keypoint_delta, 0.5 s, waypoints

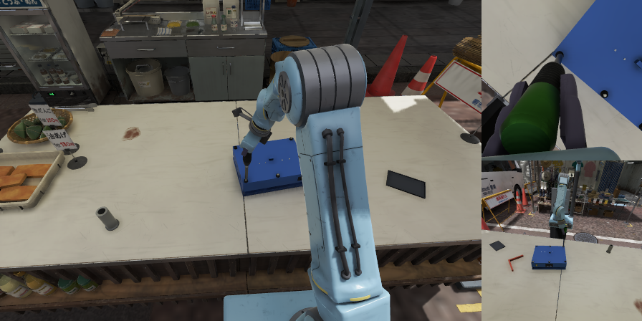R 29 536 587, -31 94 15, 44 0 90, 30. Base. Camera 795, 0 72 70, 100 0 0

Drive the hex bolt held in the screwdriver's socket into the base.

R500500499514499528487499473 B500500500
